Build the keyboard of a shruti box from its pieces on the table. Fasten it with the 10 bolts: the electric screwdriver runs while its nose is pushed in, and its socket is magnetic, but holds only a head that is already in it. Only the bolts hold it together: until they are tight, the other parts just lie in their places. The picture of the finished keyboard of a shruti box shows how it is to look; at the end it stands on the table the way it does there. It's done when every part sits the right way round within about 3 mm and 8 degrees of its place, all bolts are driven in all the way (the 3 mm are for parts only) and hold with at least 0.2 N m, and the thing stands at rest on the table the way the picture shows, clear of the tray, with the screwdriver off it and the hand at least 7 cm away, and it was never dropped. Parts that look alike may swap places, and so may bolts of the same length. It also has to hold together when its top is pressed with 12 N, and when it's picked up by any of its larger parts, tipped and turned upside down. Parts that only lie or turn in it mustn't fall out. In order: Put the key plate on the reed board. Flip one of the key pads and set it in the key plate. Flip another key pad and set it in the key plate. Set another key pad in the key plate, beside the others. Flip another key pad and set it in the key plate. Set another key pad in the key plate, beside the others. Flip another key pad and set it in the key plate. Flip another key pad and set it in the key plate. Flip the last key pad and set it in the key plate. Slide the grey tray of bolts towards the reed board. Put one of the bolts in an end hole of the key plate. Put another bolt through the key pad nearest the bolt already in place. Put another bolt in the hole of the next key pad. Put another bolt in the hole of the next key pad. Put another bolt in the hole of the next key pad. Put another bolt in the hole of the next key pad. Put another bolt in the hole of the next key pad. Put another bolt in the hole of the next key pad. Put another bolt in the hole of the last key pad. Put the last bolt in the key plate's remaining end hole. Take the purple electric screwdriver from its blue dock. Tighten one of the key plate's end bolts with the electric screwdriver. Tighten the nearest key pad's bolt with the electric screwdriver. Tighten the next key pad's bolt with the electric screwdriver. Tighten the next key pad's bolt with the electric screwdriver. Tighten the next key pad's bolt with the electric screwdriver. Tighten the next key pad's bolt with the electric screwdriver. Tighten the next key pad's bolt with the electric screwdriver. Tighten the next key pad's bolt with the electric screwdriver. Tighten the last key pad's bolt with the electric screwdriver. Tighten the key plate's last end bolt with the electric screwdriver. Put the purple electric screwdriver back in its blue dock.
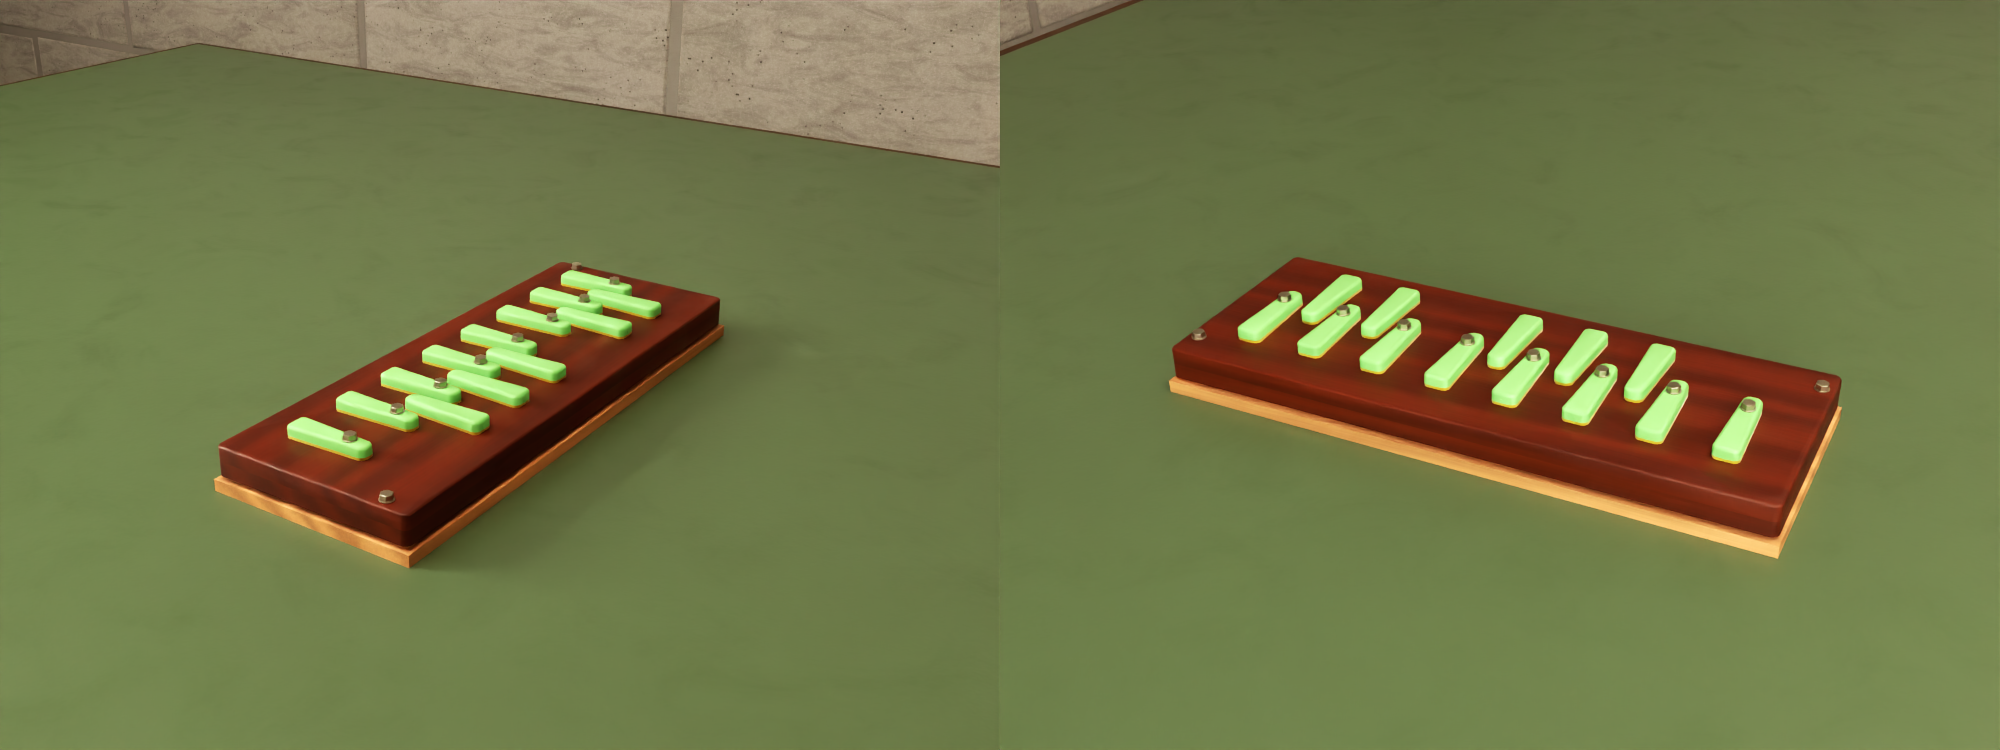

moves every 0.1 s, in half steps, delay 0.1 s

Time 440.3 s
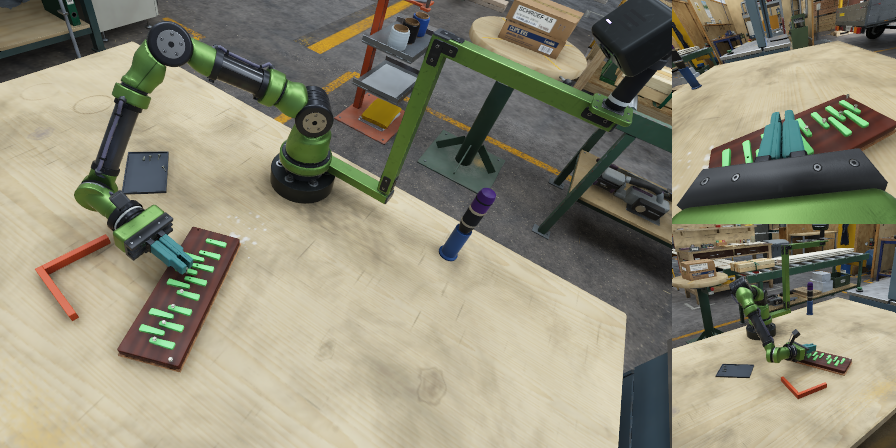C548 R459658352585518450449500414006e439591426

R504514498500498498500
R500508500
hold
hold
hold
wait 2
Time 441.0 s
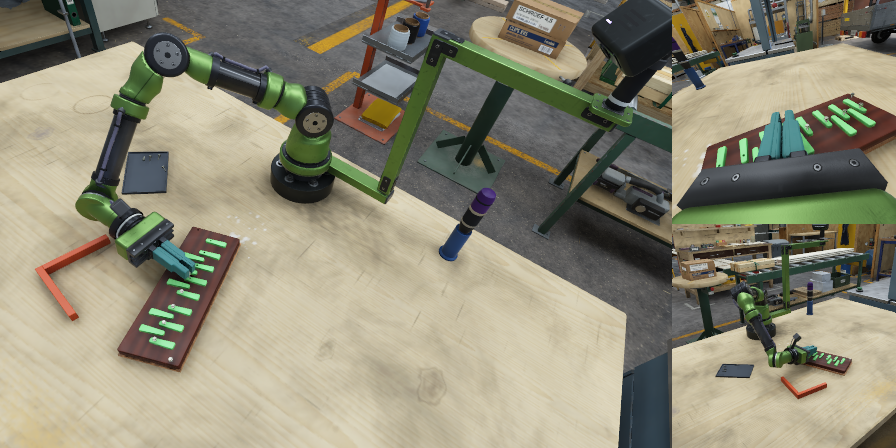C548 R459660352585517451450500413006e438593425

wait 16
R500502500
R500504500
R500506500
R500508500
hold
hold
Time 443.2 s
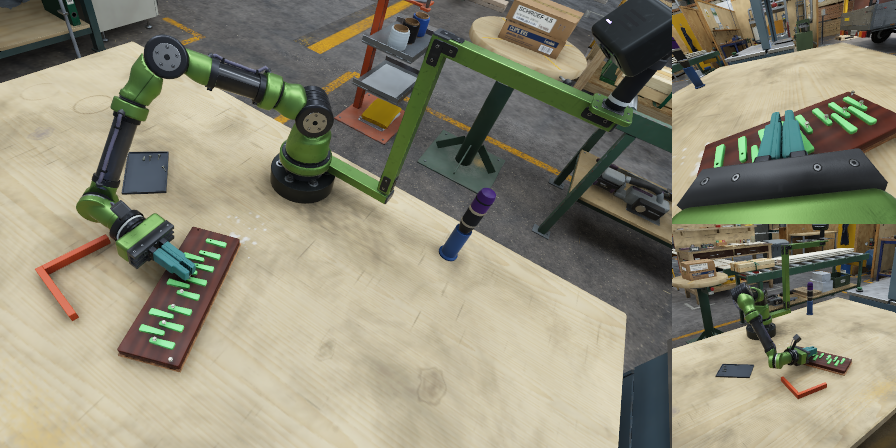C548 R459661352585517451450500413006e438594425

hold
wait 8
R500502500
R500504500
R500506500
R500508500
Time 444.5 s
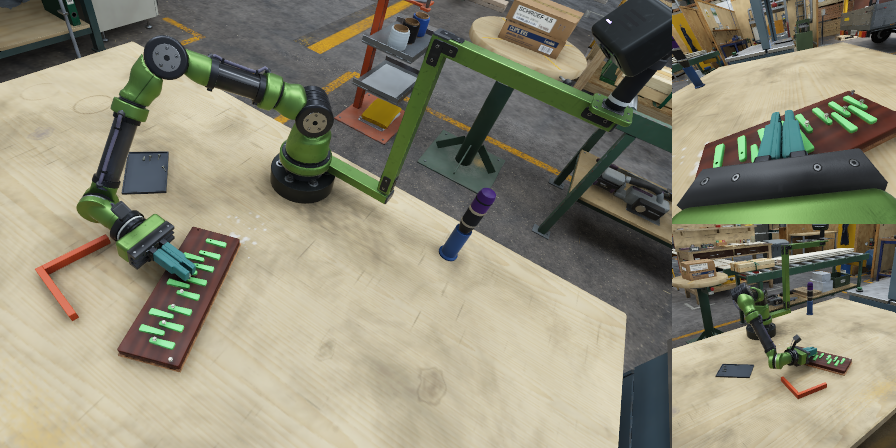C548 R459662352585517451450500413006e438594425

R500510500
hold
hold
hold
hold
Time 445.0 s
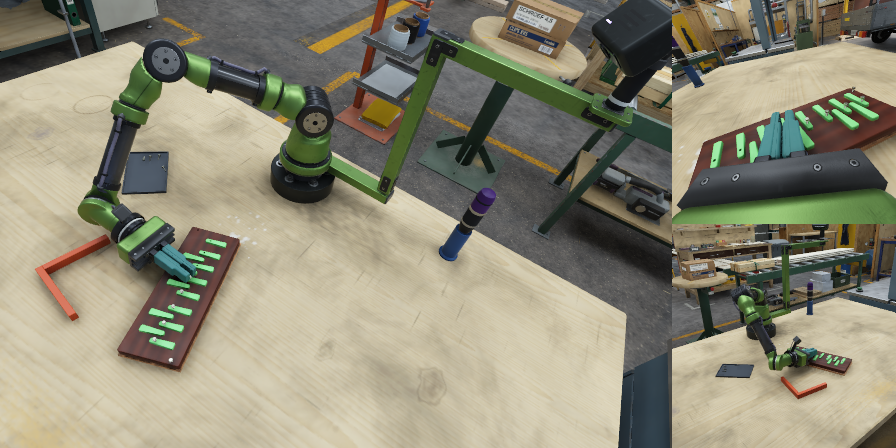C548 R459663352585517451450500413006e437595424

hold
hold
hold
hold
hold
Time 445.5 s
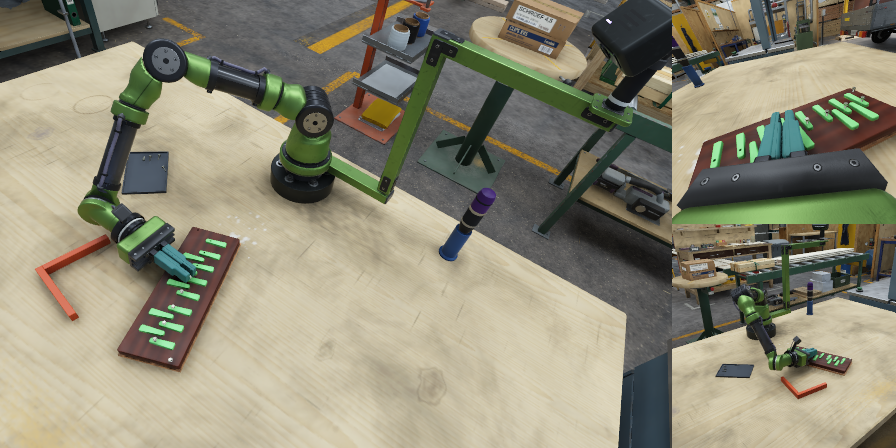C548 R459663352585517451450500413006e437595424

hold
hold
hold
hold
hold
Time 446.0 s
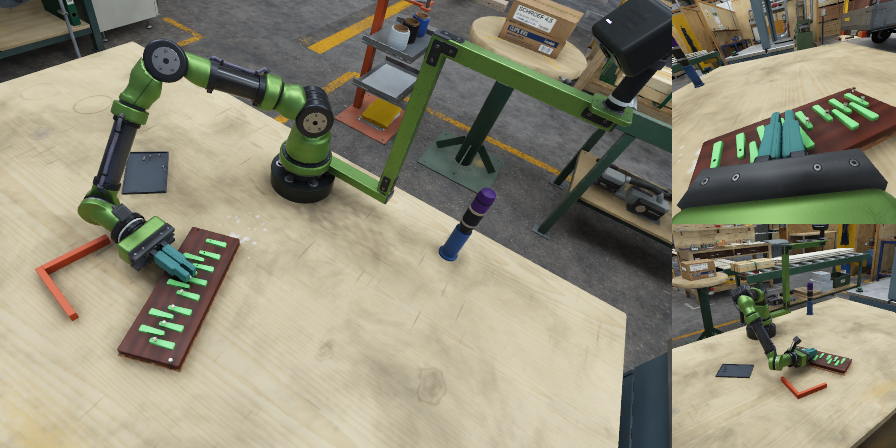C548 R459663352585517451450500413006e437595424

R500502500500500502514
R500502500500500502507
R500502500500500500500
hold
hold
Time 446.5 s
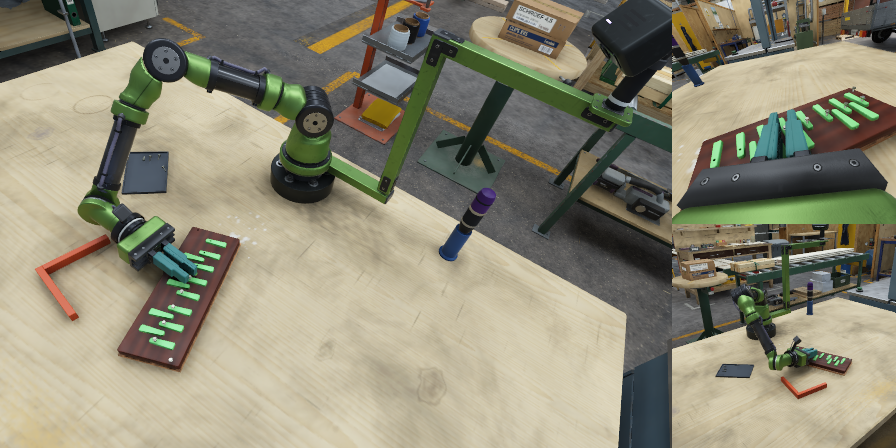C548 R459663352585517451450500413013e437596424

R500498500
R500494502
R498488506502496502500
R495480516504488506512
R490476537507476514500
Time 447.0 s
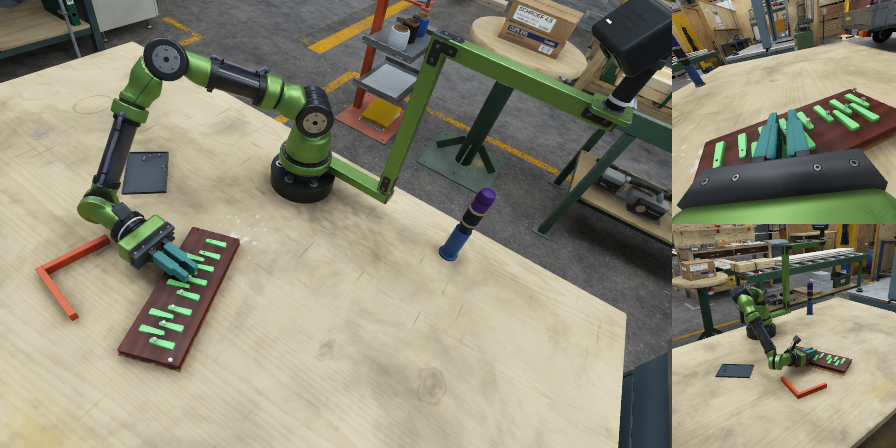C548 R459661353586519453452500412013e438593424

R483478561509464524500
R474486583509452532500
R468492594508444538500
R466492592506444544500
R466494586502446548500
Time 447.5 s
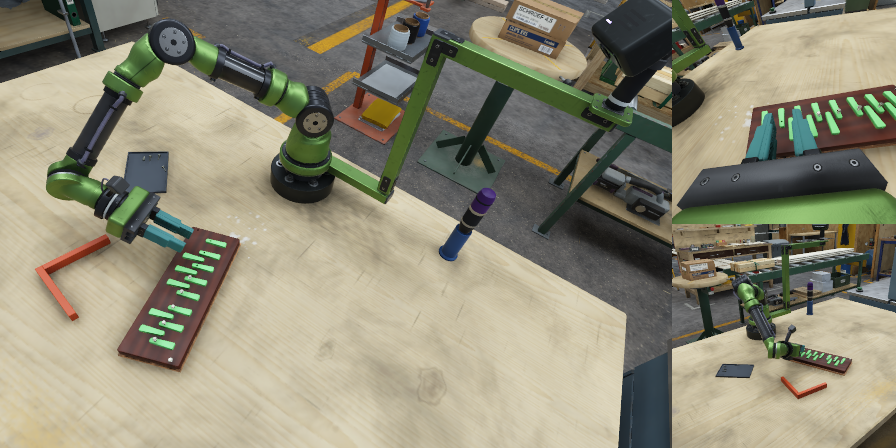C548 R452657373588546491490499400025e444582424

R464500580496448550500
R460504578492448550500e543438518
R458504580488446547500
R456502584486442537500
R454502592489438525500
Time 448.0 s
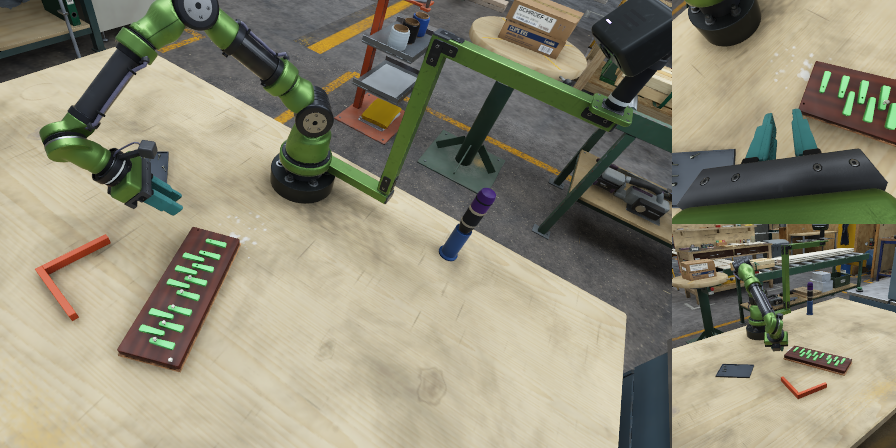C548 R443657393558579521535499406025e453568428

R454504596491434518500
R454502592487434515500e549458514
R454502588483436515500e560454507
R456504584475438517500e563456515
R456506582469438515500e559462523
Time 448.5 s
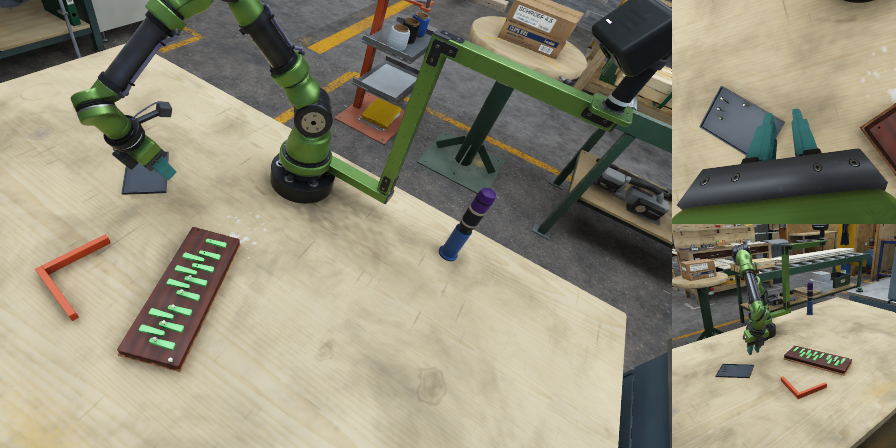C548 R429658420521592533585500448025e469554435

R456512578465438514500e543474528
R459518572464442510500e524488533
R465522566468448505500
R472522553472456503500
R483522533482470503500
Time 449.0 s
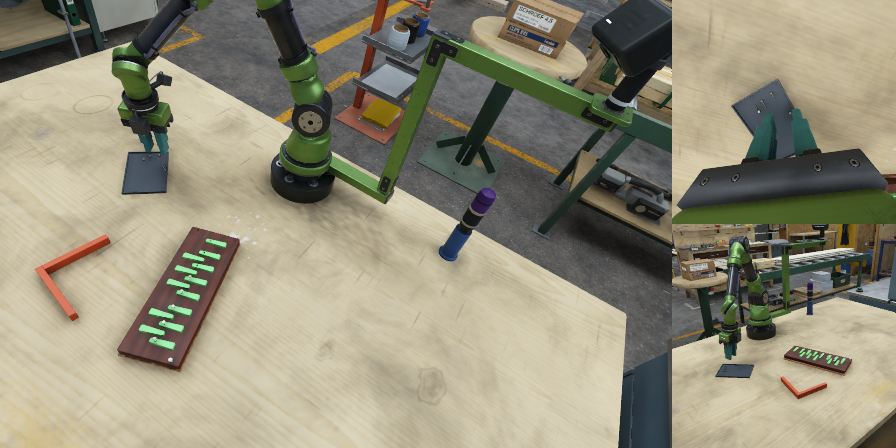C548 R418662440501600507600499499025e473552444

R491520516492482502500
R496512506e490506492
R500506500500498498500
hold
R500500500500500500500
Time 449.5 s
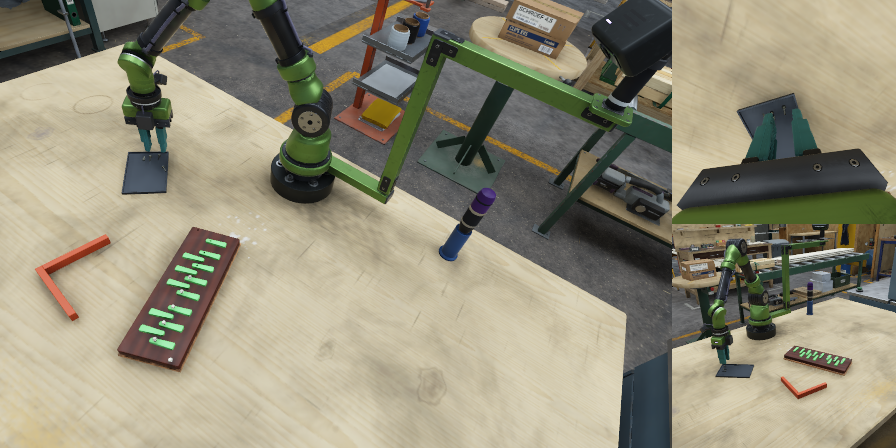C548 R416666444500600500599500510025e471553443

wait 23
R500500500500500500485
R500502500
Re498500490
R500506498500502500500
R500512498500504500500
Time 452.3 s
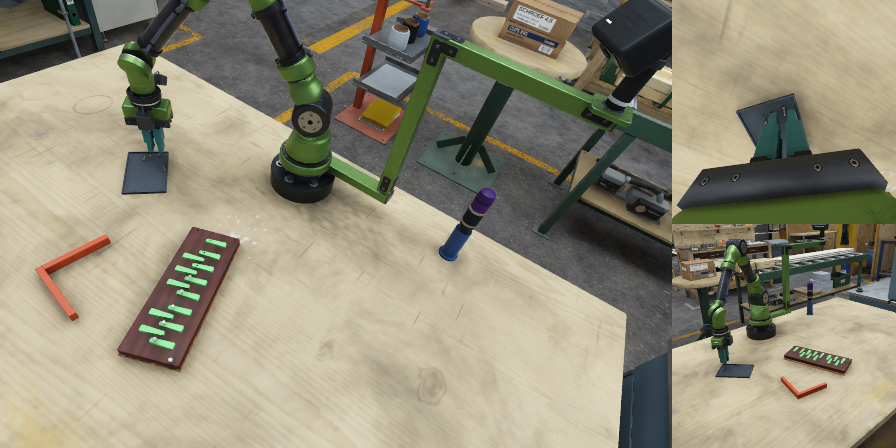C548 R416666444500600500599500510010e471553442

R500520502500504500500e488508491
R500522502500504500500
R500522502500504500500
R500518500e488508491
R500514500
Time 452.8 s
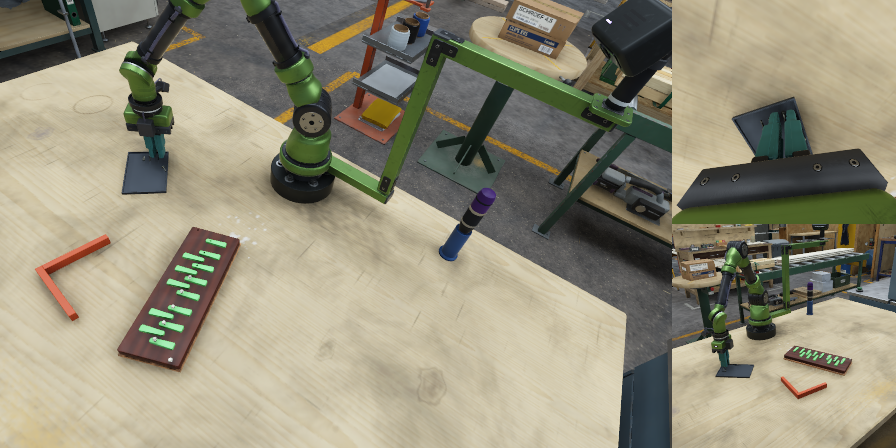C548 R416672444500600500600500506010e467555440

R500512500
R500508502e496504490
hold
hold
hold
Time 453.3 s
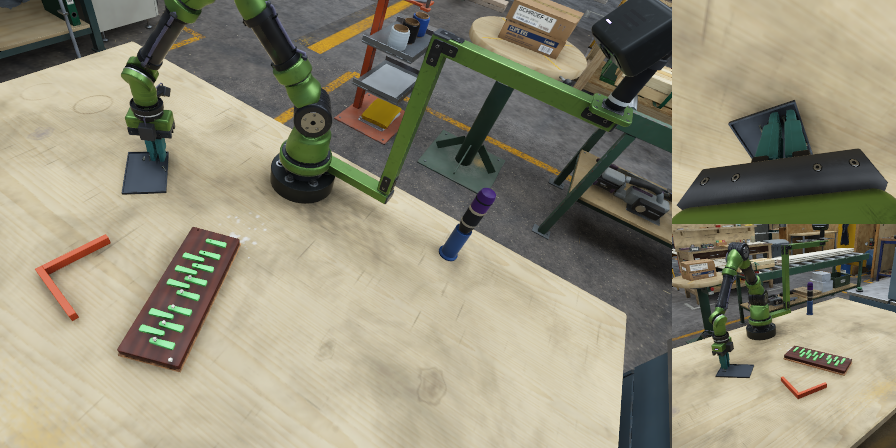C548 R416674444500600500600500506010e466556438

R500502500500500500490
hold
hold
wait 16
R500502496
R499500488
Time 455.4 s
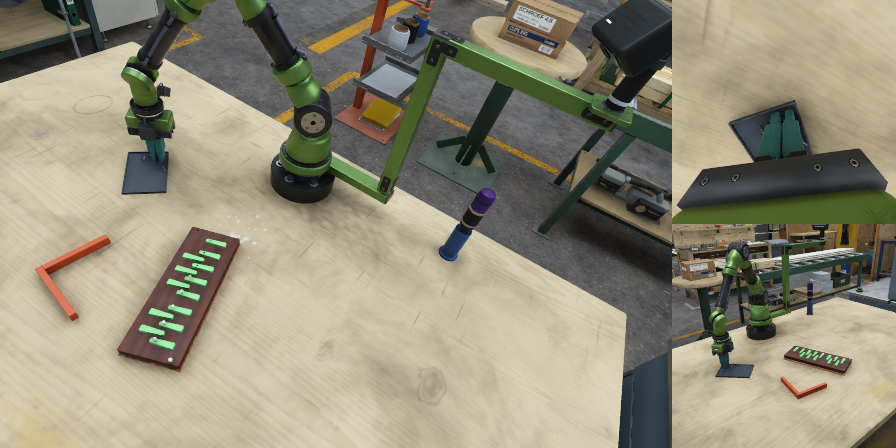C548 R416674444500600500600500506006e466556438

R499500476
R499498478
R499500488500500500514
R498500496500500500504
hold
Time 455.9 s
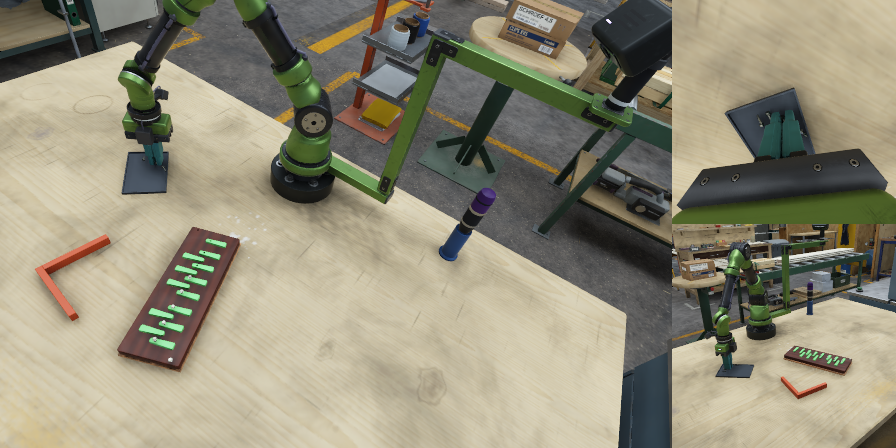C548 R416674440500600500600500506006e466556436

R500498500
R500496500500500500506
R500488506
R499480516
R497480520
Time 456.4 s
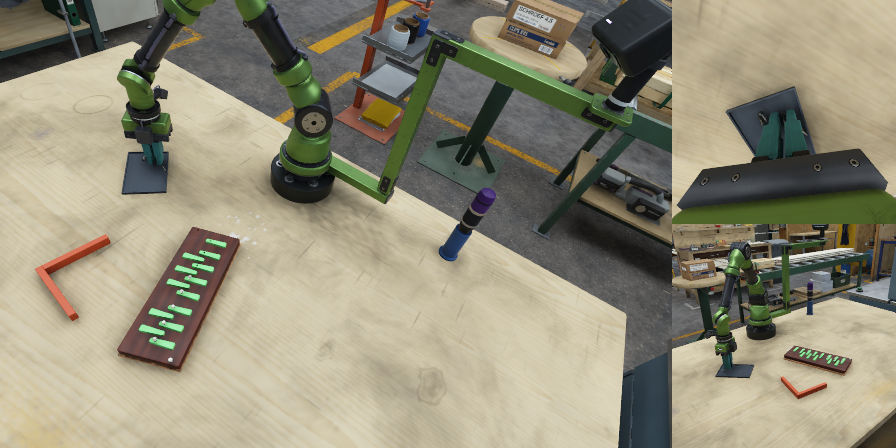C548 R416672440500600500600500506018e467555437

R499488516
R500494508
hold
hold
hold
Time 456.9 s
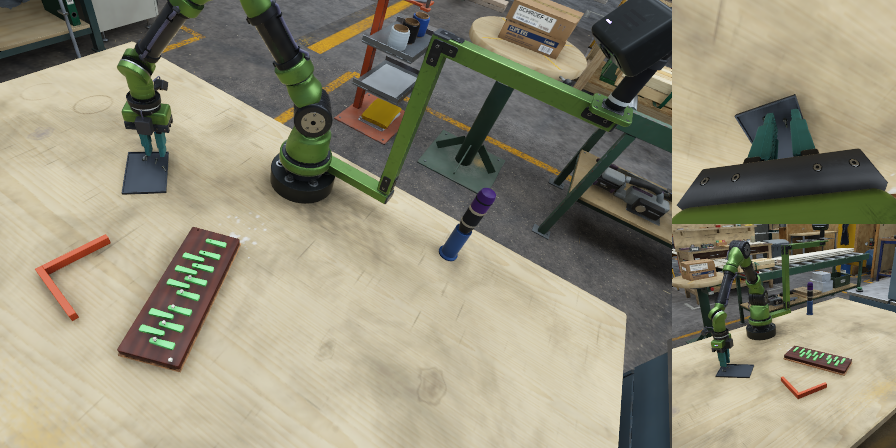C548 R416669443500600500600500506022e468554438

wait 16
R500500500500500500488
hold
R500502500
hold
R500502500
R500504502
R500508502
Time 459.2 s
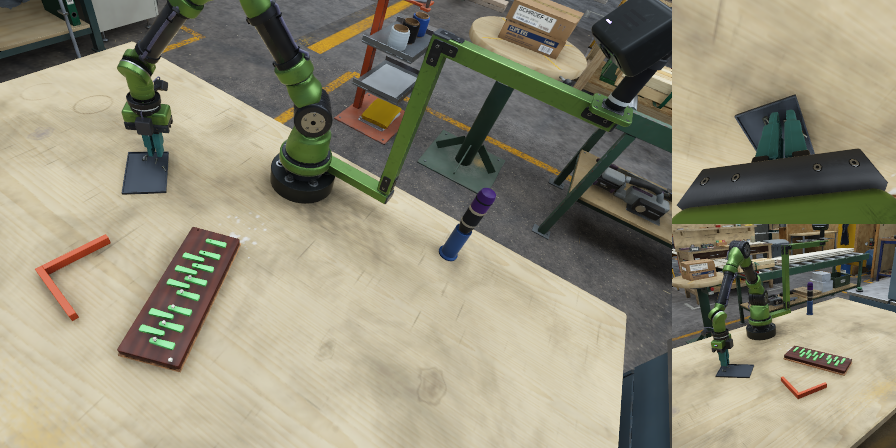C548 R416670443500600500600500506010e468555438

R500514502
R500516502
R500516502
R500514500
hold
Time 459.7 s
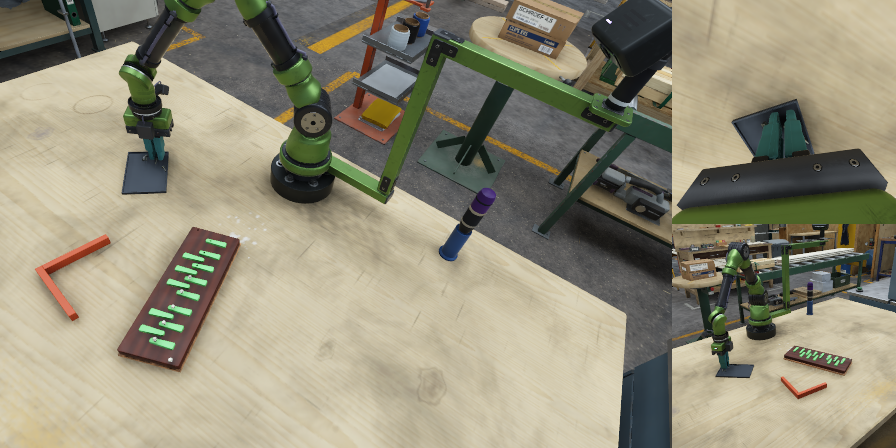C548 R416673444500600500600500506010e465556438

R500504500500498500490
hold
R500504500500500500500
hold
R502504500
